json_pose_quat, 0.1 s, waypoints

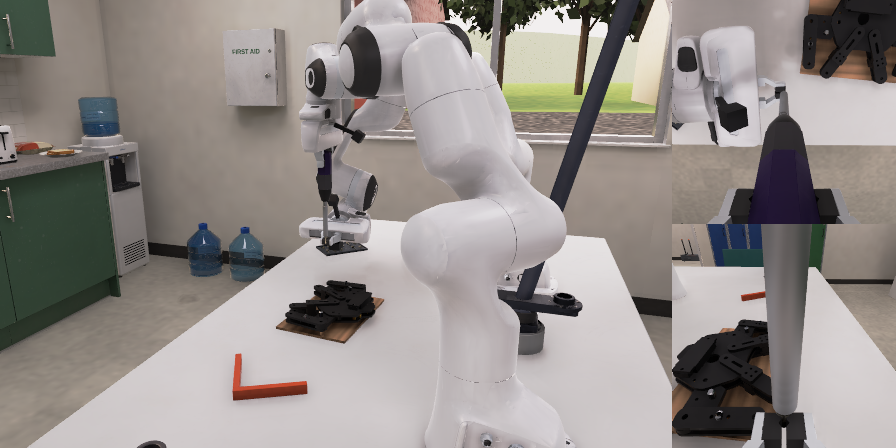R 504 -189 125, 0 99 -17, 100 0 0, 3. L 505 -179 343, 0 0 -100, 0 100 0, 34. Camera 18 1080 545, 33 -91 -26, -94 -34 -1
{"right": {"position": [0.504, -0.189, 0.125], "rotation": [0.456, -0.538, -0.542, -0.456], "gripper": 0.003}, "left": {"position": [0.505, -0.179, 0.343], "rotation": [0.000, -0.002, 1.000, -0.001], "gripper": 0.034}}

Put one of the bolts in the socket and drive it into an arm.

{"right": {"position": [0.504, -0.189, 0.124], "rotation": [0.452, -0.540, -0.545, -0.455], "gripper": 0.000}, "left": {"position": [0.505, -0.178, 0.341], "rotation": [0.002, -0.008, 1.000, -0.001], "gripper": 0.024}}
